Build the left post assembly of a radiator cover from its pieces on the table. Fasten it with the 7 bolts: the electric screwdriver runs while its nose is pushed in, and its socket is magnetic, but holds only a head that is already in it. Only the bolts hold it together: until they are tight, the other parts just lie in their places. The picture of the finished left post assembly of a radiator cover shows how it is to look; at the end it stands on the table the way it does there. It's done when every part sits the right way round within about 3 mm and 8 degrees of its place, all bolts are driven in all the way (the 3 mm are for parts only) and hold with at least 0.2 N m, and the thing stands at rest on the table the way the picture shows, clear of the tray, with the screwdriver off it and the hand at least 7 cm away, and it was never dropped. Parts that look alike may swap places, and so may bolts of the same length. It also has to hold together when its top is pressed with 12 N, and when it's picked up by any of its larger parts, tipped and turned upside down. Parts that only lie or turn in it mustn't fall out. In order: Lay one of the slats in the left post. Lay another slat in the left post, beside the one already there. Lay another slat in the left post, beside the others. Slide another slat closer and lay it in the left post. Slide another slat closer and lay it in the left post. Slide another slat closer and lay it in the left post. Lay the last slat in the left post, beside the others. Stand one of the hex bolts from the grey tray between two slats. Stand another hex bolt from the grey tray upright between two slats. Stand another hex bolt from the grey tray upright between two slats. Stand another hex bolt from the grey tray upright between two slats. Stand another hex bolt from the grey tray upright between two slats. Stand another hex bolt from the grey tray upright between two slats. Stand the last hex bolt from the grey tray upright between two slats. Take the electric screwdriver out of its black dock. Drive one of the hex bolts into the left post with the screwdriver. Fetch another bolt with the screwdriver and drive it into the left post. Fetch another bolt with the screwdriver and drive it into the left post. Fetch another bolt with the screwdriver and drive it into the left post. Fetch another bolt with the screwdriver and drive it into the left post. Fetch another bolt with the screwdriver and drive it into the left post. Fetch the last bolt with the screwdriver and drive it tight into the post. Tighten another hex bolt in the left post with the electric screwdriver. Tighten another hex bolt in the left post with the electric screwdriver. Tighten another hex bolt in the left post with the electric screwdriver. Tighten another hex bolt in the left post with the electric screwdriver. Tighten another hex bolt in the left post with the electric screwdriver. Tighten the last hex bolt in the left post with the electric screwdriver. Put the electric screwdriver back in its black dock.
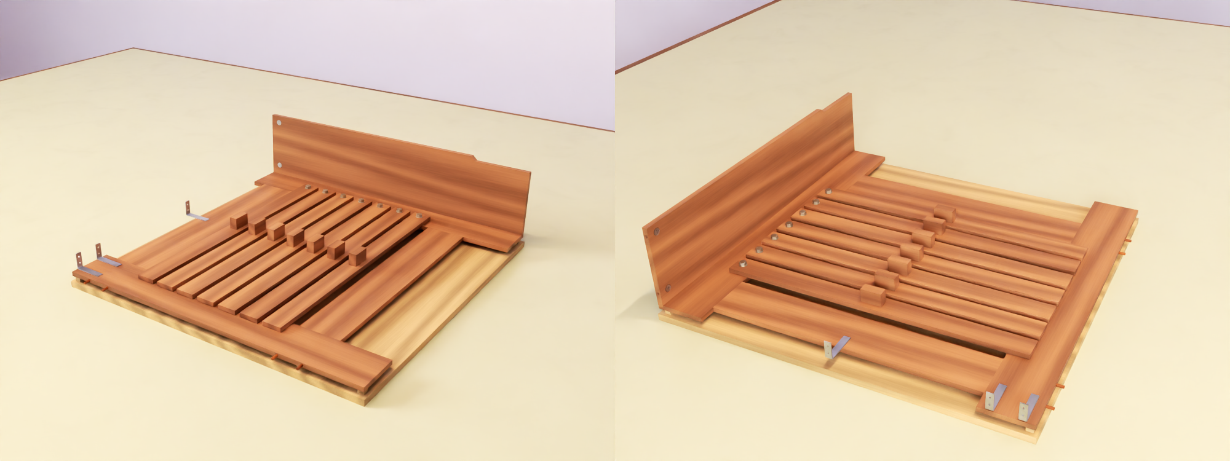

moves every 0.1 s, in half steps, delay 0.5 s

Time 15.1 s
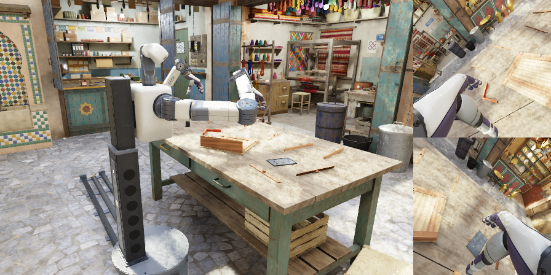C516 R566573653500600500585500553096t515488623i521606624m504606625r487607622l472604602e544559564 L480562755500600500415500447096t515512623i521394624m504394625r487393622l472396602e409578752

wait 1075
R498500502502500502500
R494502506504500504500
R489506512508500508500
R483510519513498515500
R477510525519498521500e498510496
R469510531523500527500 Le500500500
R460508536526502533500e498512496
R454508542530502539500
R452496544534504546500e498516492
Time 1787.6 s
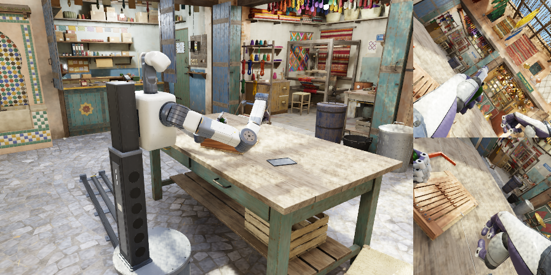C516 R580607672500600500526500597002t517535606i518559608m506543574r490540566l479539560e546599584 L537602696595477477481518403000t567406579i521455587m505463579r489466575l472457577e431597734

hold
hold
hold
L498502502
L498496502
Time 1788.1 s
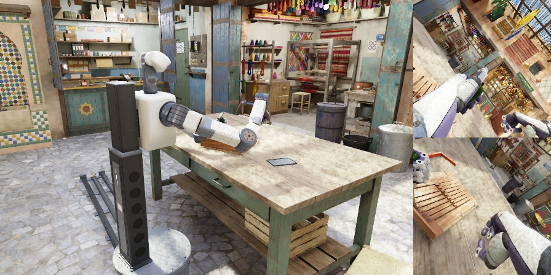C516 R580607672500600500526500597002t517535606i518559608m506543574r490540566l479539560e546599584 L537602696595477477481518403000t567406579i521455587m505463579r489466575l472457577e431597734

L500492500
L500488500
L498480500
L498474500
L500480500e504486504
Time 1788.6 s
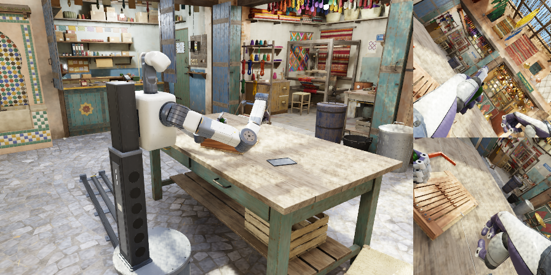C516 R580607672500600500526500597002t517535606i518559608m506543574r490540566l479539560e546599584 L537602696595477477481518403000t567406579i521455587m505463579r489466575l472457577e431597734

hold
hold
hold
hold
hold
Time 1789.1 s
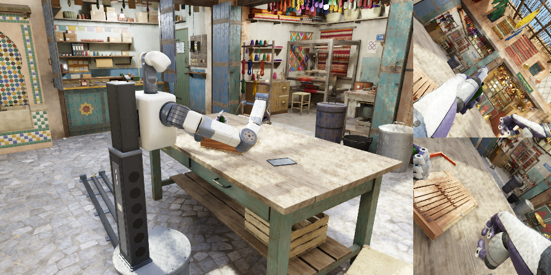C516 R580607672500600500526500597002t517535606i518559608m506543574r490540566l479539560e546599584 L537598696595476477481518403000t567406579i521455587m505463579r489466575l472457577e430596734

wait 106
L500488500
L500470500
L507460518
L518468547e489470514
L529480573
L534492590e485474513
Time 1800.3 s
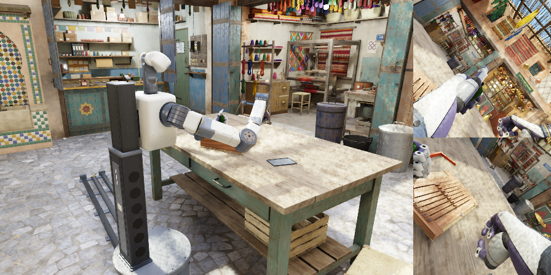C516 R580607672500600500526500597002t517535606i518559608m506543574r490540566l479539560e546599584 L537597696595477477481518403000t567406579i521455587m505463579r489466575l472457577e431595735

L537498598
L537498598e494480508
L538498594
L538496594e506486502
L538500592
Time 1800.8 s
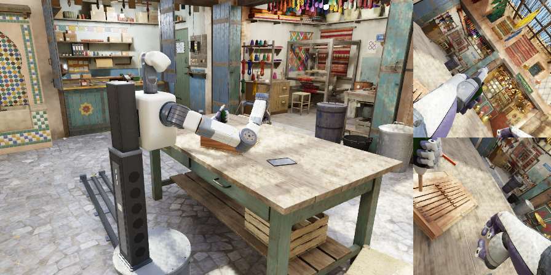C516 R580607672500600500526500597002t517535606i518559608m506543574r490540566l479539560e546599584 L540590704595476477481518403000t567406579i521455587m505463579r489466575l472457577e429590737

L536500592e516490495
L530508580
L521522559502500502500
L512534533
L507532514
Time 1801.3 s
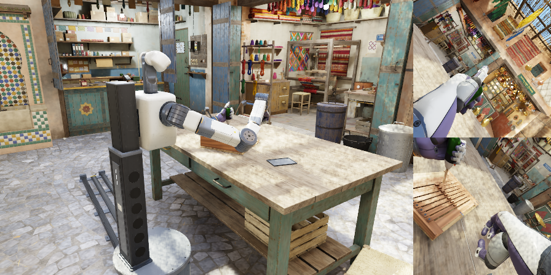C516 R580607672500600500526500597002t517535606i518559608m506543574r490540566l479539560e546599584 L550590729594476477481518404000t567406579i521455587m505463579r489466575l472457577e428586739

L502522502
hold
hold
hold
hold
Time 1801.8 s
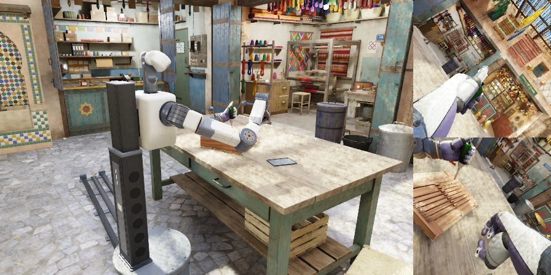C516 R580607672500600500526500597002t517535606i518559608m506543574r490540566l479539560e546599584 L557594747594477477481519404000t567406579i521455587m505463579r489466575l472457577e432587737

hold
hold
hold
hold
hold
hold
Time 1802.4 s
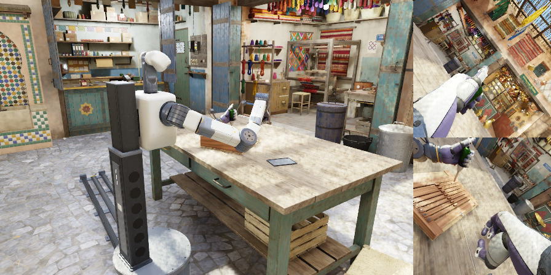C516 R580607672500600500526500597002t517535606i518559608m506543574r490540566l479539560e546599584 L558597747595477477481518404000t567406579i521455587m505463579r489466575l472457577e432589736

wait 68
L500500498
L500504500
L500510500
L498512500e504502498
L498512500
L500506500
L500506498
hold
L500500500
hold
